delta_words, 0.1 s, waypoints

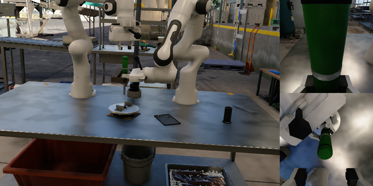R -73 161 1488, 2 100 -2, -70 0 -72, 54. L -71 311 1490, -100 3 7, 7 0 100, 30. Camera 1309, 1 27 96, 100 -4 0

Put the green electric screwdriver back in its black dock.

R right 1 up 5 cw 1 L up 1 tipaway 0 close 30
